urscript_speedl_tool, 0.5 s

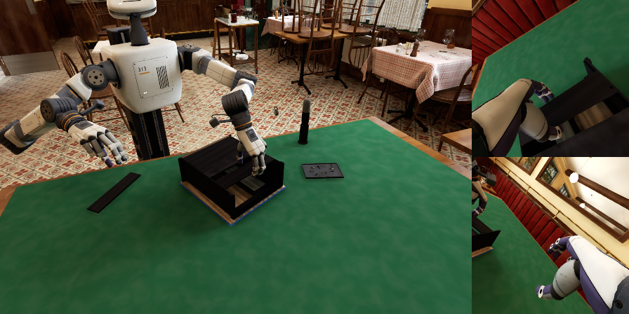R -356 419 636, 41 87 -29, 70 -50 -51, 69, tips 15 5 124, 24 89 125, 6 89 125, -10 40 66, -21 39 59. L 19 552 772, -12 99 12, -66 -17 73, 58, tips 15 -10 124, 24 -83 126, 6 -83 126, -10 -40 66, -21 -39 60. Base. Camera 1441, -2 55 83, 100 4 0

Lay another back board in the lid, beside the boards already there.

speedl(in_tool([0.000, 0.000, 0.000, 0.00, 0.00, 0.00]), a=5) # right
rq_move(71) # right
set_thumb([0.000, 0.000, 0.000]) # right
set_index([0.000, 0.000, 0.000]) # right
set_middle([0.000, 0.000, 0.000]) # right
set_ring([0.000, 0.000, 0.000]) # right
set_little([0.000, 0.000, 0.000]) # right
speedl(in_tool([0.008, 0.021, 0.002, -0.07, 0.00, 0.00]), a=5) # left
rq_move(102) # left
set_thumb([0.000, 0.000, 0.000]) # left
set_index([0.000, 0.000, 0.000]) # left
set_middle([0.000, 0.000, 0.000]) # left
set_ring([0.000, 0.000, 0.000]) # left
set_little([0.000, 0.000, 0.000]) # left
set_base([0.000, 0.000, 0.000])
